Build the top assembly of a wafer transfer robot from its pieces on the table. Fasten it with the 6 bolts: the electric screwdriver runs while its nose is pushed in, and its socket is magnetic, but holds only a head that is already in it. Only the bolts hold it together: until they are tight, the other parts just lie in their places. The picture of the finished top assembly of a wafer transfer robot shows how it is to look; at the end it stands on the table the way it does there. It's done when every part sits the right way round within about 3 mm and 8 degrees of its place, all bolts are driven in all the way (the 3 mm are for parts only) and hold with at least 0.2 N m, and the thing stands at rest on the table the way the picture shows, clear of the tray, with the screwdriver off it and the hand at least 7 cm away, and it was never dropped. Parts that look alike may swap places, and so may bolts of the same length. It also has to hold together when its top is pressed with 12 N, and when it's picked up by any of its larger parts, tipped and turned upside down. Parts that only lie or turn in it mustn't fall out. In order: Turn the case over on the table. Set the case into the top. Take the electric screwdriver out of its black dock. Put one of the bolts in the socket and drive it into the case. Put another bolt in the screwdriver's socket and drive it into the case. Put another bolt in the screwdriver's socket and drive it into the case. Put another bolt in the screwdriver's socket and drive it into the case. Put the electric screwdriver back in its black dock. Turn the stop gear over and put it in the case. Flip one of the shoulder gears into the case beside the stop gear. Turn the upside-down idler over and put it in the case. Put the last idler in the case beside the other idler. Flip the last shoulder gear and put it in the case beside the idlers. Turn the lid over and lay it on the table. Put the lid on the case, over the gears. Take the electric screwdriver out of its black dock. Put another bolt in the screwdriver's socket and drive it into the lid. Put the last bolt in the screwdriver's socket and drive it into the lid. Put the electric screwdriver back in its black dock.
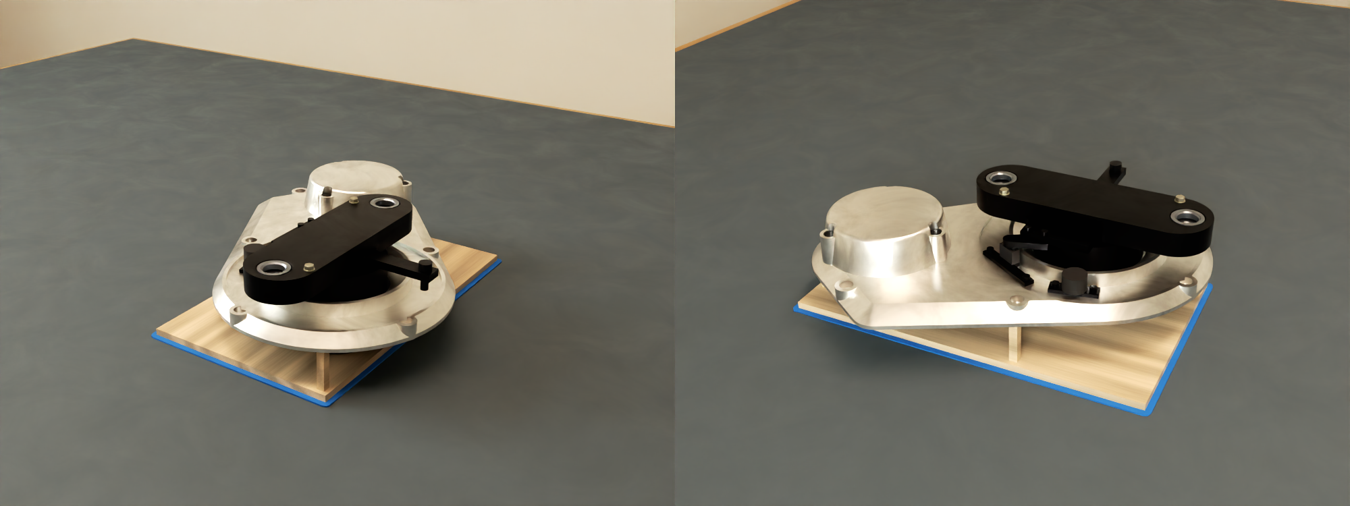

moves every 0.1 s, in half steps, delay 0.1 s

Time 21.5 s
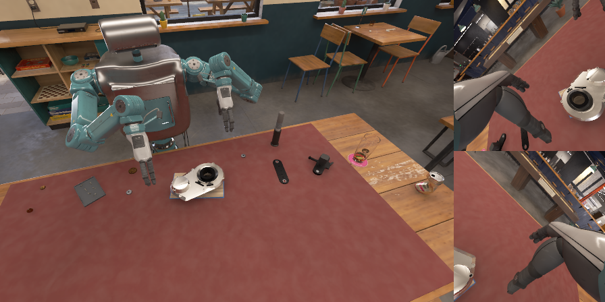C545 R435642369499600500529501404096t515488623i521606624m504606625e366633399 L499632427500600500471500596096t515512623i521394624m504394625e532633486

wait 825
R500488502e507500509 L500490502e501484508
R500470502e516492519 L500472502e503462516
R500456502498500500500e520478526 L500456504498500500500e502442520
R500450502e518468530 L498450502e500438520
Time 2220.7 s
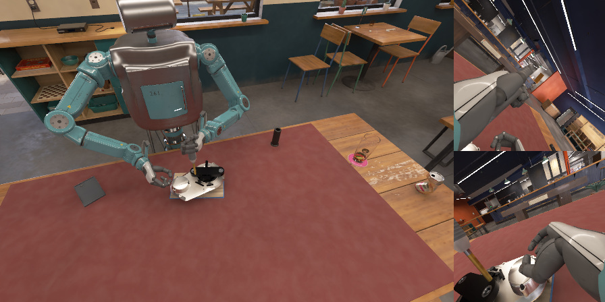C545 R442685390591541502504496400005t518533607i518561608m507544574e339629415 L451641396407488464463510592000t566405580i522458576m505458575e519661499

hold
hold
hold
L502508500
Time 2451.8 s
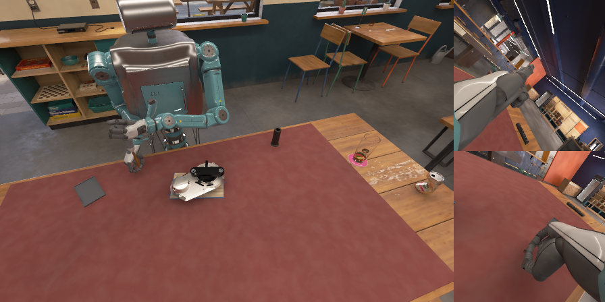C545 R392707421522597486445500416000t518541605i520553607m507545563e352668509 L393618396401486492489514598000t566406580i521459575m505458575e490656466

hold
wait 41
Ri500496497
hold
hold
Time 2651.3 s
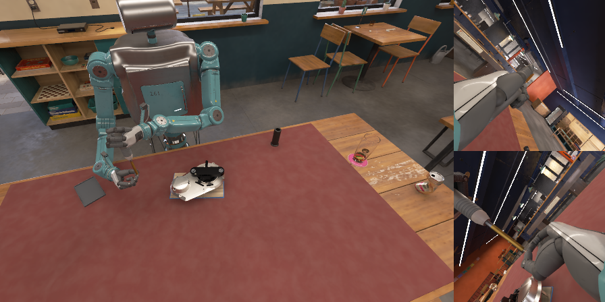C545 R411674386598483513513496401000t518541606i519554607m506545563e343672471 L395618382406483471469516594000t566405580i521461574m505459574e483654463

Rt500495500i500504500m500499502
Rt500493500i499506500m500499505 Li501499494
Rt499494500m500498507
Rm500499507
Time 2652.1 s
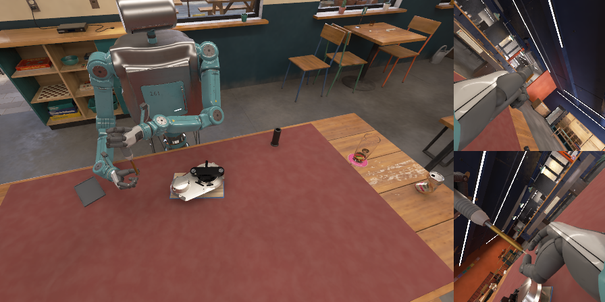C545 R411674386598484514513496401004t518533606i518561608m506543573e343672471 L395618382406484471469516594000t566405580i522461573m505459574e483654463

R524516504497496514500 L547504516m500499494e545506516
R538516505494494520500 L564506524500496500500e560508523
R553512509492492523500 L582508527500496500500
R567510510492490527500 L592510528500494500500i500499494
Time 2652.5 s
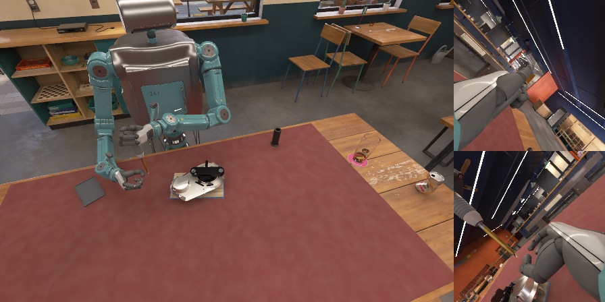C545 R417678387598494518517494402004t518533606i518561608m507543574e342671469 L406619386406484469467516593000t566405580i522461573m505460574e492655466

R573508510491490531500 L598512528500494500500
R574506508491490533500 L598512528498494498500
R574506508491490531500 L598512526498494498500
R572504506491490531500 L596514526500496500500
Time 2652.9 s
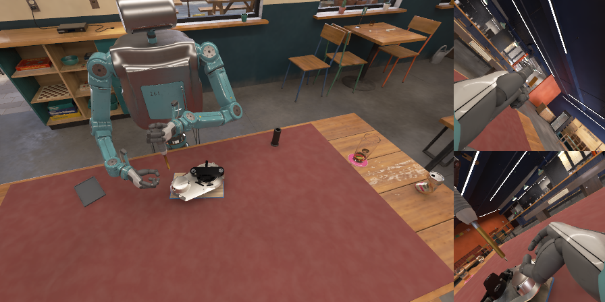C545 R433680389595518525527492404004t518533606i518561608m507543574e341669462 L427621391408484465462516591000t566405580i521462573m505460574e507658477

R572506508489490531500 L594516528500496500500
R571506510489490531500 L592520528500494500500m500499494
R571506510491490531500 L592520528500494500500
R571502510491490531500 L594518526500494500500
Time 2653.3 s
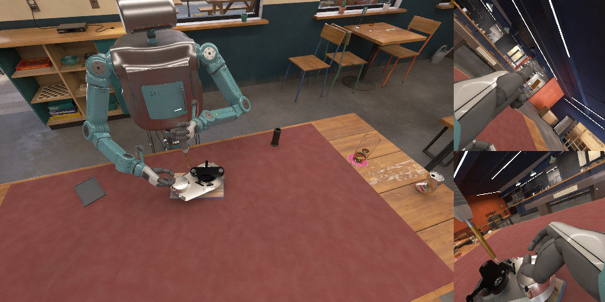C545 R448683392587540530535493407004t518533606i518561608m507543574e342665449 L447625397409484461458516590000t566405580i521462573m505460573e519658492

R572502508491490531500 L594518526500494498500
R572502508489490531500 L590518528498494498500i501499494
R568500508489492529500 L582522527498494500500m500499494
R561500509492492527500 L574526522500496500500
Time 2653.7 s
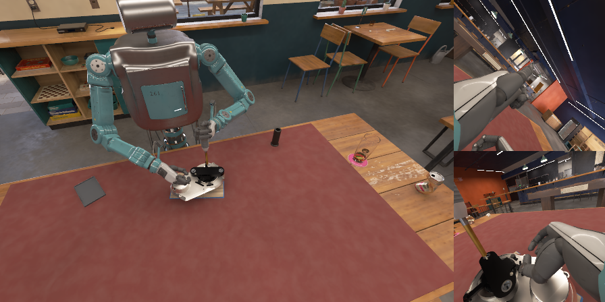C545 R462684394573560532544495410004t518533606i518561608m507543574e355664442 L467629403411484457455517587000t566405580i522462573m505461573e526657507

R549500508494494522500 L559528517i500499494
R536500507495496516500 L539526509500498500500m501499494
R520500504497498508500 L520518504
hold
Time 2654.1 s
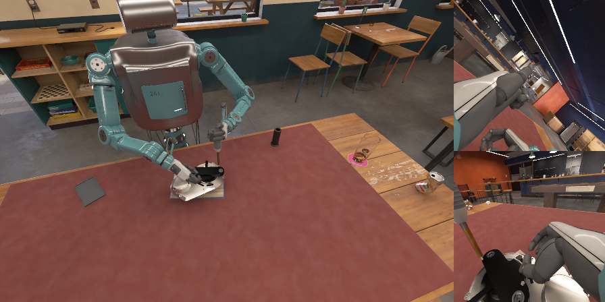C545 R471684395562571532548498412004t518533606i518561608m507543574e367662438 L478635406412483455453517587000t566405580i522463572m505461573e526657517

L502500500m500498493
hold
hold
Li501499494
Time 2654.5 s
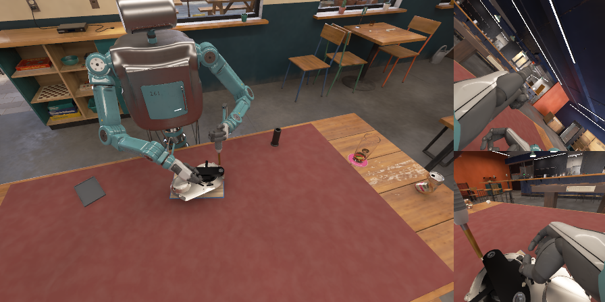C545 R472685395562571532548498412004t518533606i518561608m507543574e368662438 L478635406412483455453517587000t566405580i521463572m505461572e526657517

hold
hold
Li500499494
hold
hold
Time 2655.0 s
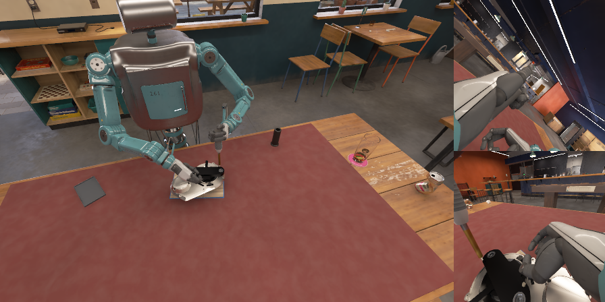C545 R472685395562571532548498412004t518533606i518561608m507543574e368662438 L478635406412483455453517587000t566405580i522463572m505462572e526657517

hold
Lm500498493
hold
hold
Li501499494
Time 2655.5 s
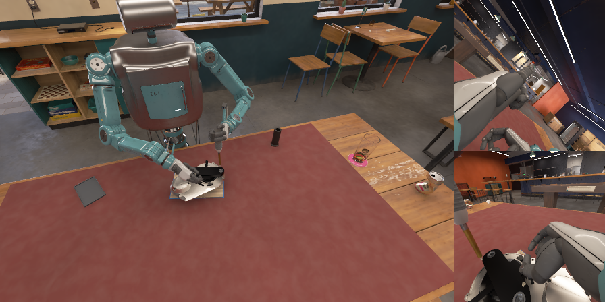C545 R472685395562571532548498412004t518533606i518561608m507543574e368662438 L478635406412483455453517586000t566405580i521463571m505462572e526657517

hold
hold
hold
Li500498493
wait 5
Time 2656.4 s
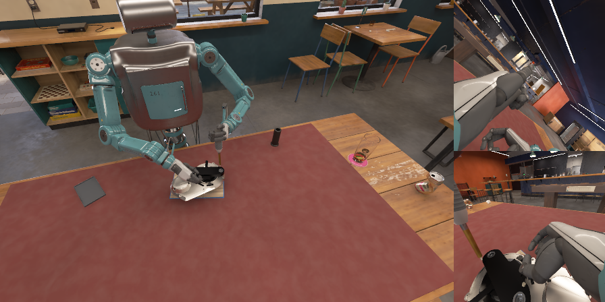C545 R472685395562571532548498412004t518533606i518561608m507543574e368662438 L478635406412483455453517587000t566405580i521464571m505462572e526657517

hold
hold
hold
hold
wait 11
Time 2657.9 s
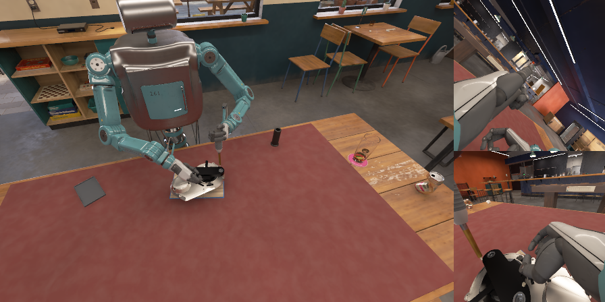C545 R472685395562571532548498412004t518533606i518561608m507543574e368662438 L478635406412483455453517587000t566405580i521464571m505462572e526657517

hold
hold
hold
hold
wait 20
